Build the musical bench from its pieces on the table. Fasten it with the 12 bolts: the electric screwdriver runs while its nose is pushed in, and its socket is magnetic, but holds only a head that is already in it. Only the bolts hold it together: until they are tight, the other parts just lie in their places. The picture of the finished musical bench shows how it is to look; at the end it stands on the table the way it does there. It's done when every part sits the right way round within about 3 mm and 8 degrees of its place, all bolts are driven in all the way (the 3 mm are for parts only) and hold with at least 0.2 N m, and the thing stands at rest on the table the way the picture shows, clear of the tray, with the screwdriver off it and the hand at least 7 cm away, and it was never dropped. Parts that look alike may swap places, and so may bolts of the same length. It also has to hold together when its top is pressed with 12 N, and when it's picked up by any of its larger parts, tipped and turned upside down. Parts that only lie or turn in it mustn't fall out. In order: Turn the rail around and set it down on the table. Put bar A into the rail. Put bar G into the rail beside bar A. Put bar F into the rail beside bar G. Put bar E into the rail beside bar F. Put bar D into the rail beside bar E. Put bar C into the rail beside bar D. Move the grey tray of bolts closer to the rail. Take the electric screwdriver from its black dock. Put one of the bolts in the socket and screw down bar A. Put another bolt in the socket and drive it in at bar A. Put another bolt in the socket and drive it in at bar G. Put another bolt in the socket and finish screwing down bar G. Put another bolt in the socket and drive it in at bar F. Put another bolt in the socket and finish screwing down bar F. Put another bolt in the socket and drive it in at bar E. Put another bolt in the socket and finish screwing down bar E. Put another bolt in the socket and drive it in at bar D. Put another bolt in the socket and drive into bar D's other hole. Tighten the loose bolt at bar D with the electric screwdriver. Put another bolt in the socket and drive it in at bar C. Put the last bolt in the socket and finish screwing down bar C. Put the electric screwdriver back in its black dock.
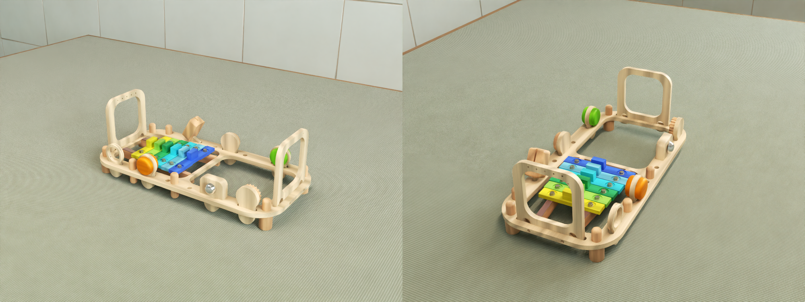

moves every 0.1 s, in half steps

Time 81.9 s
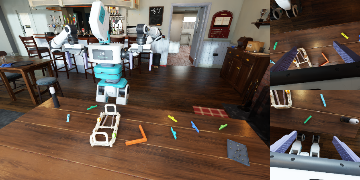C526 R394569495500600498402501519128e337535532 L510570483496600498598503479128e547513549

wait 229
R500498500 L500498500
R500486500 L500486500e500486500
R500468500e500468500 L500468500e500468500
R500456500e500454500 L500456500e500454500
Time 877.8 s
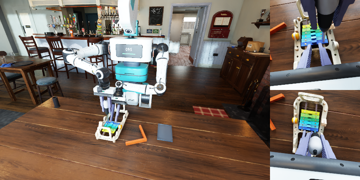C526 R457625431501600499402501520034e394542470 L467651432490578438402502519025e547597460

hold
hold
R498508500
R498508502
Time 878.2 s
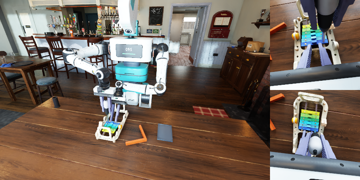C526 R457625431501600499402501520034e394542470 L467651432490578438402502519025e547597460

hold
R500510500
hold
hold
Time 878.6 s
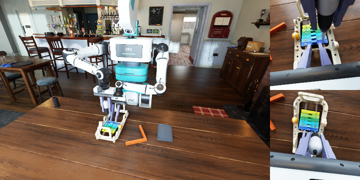C526 R457625431501600499402501520034e394542470 L467651432490578438402502519025e547597460

hold
hold
R498508500500500500500
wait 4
R500502500
R500498500
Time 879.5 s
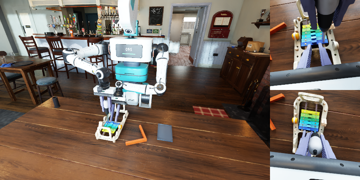C526 R457624431501600499402501520034e394542471 L467651432490578438402502519025e547597460

R500496500
R498494500
R498488498
R499480496
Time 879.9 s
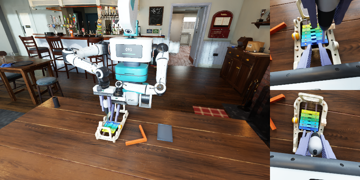C526 R456623431501600499402501520034e393542471 L467651432490578438402502519025e547597460

R497478491e502482498
R498482489
R499490494
hold
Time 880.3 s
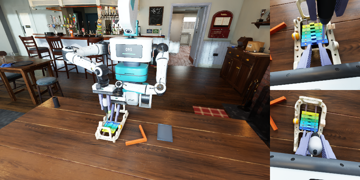C526 R456620429501600499402501520034e394539470 L467651432490578438402502519025e547597460

hold
hold
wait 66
R498486502 L500498500
R491466505 L502486502
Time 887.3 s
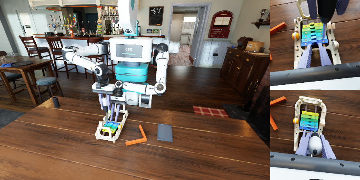C526 R455618429501600499402501520034e393539471 L467650432490578438402503519025e547597460

R480440509 L506474501
R467418517 L516472499
R449422526 L536470492500500500503
R431446535e442470553 L560468482
